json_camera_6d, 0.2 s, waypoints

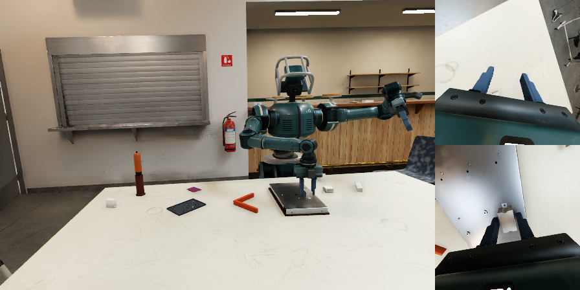R 398 208 1115, 4 98 19, 100 -4 -1, 37. L 875 -88 1157, 7 91 -42, -68 -26 -69, 57. Base. Camera 467, -4 -98 -18
{"right": {"position": [0.398, 0.208, 1.115], "rotation": [0.002, -0.186, 0.983, 0.999, -0.043, -0.011], "gripper": 0.037}, "left": {"position": [0.875, -0.088, 1.157], "rotation": [0.734, -0.328, -0.595, -0.676, -0.264, -0.688], "gripper": 0.057}, "base": [0.000, 0.000, 0.000]}

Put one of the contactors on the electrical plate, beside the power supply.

{"right": {"position": [0.398, 0.198, 1.114], "rotation": [0.003, -0.185, 0.983, 0.999, -0.043, -0.011], "gripper": 0.037}, "left": {"position": [0.866, -0.081, 1.160], "rotation": [0.743, -0.313, -0.592, -0.666, -0.257, -0.700], "gripper": 0.057}, "base": [0.000, 0.000, 0.000]}
